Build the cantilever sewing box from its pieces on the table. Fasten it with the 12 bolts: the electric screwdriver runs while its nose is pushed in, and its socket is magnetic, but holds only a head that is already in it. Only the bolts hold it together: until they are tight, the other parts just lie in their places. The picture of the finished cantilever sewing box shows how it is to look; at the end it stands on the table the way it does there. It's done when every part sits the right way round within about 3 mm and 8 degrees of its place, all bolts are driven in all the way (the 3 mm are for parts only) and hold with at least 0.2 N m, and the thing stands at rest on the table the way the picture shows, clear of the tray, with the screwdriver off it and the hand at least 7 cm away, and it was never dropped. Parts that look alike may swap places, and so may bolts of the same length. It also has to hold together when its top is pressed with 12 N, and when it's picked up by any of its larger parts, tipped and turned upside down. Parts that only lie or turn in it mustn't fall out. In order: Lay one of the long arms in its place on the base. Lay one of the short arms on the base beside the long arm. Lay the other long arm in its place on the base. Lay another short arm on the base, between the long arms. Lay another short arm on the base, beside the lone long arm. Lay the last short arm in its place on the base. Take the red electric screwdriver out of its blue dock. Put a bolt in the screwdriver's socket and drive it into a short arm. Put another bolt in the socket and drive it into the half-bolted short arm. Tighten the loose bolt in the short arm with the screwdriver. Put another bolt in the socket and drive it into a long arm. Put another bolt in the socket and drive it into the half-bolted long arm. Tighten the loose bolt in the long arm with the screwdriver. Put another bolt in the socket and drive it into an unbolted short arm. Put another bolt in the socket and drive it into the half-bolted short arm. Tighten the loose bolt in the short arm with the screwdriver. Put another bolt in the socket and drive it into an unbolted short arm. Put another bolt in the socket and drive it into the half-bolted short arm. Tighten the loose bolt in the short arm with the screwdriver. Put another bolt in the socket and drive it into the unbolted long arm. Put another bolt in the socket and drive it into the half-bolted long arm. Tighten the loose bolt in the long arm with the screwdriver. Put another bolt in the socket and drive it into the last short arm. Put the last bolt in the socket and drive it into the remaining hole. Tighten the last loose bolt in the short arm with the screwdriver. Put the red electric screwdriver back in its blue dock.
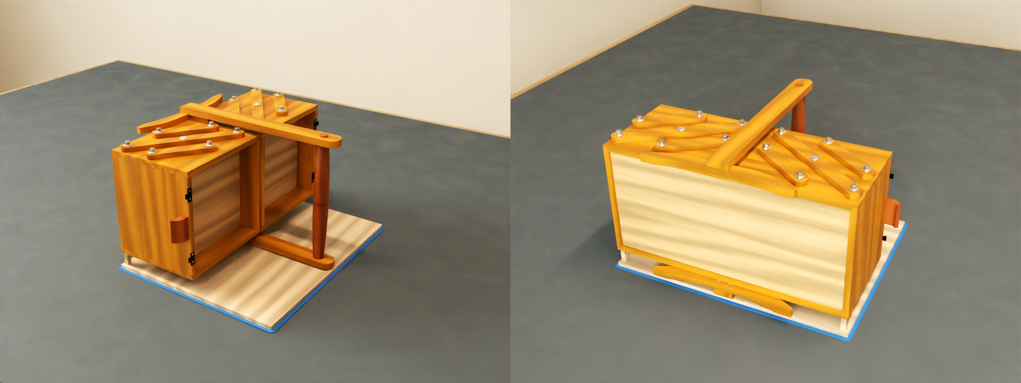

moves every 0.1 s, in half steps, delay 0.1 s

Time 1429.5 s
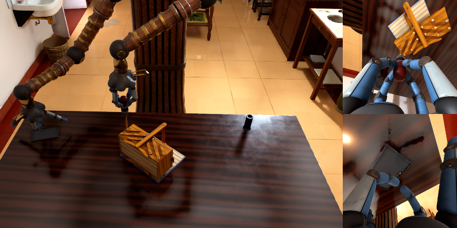C542 R313793556498598521487479597011t500485663i644500660m500515663r354500657e359724636 L446718517497600504587505451028t500523677i522500677m501476678r476500678e536603552

Lt503472482
L501498501t503472482
L503500503t503472482
L503500503t503472482
L503500503t503472482
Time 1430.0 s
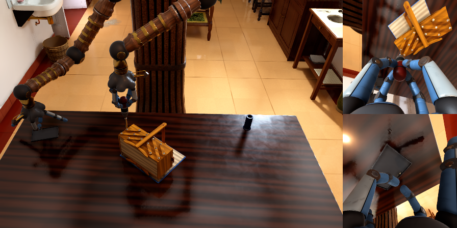C542 R313793556498598521487479597011t500485663i644500660m500515663r354500657e359724636 L446720518497600504587505451028t500523677i522500677m500476678r476500678e535604552

Lt503472482
L503500503t503472482
L501500501t503472482
L503502503t503472482m500542469
L503500503t503472482
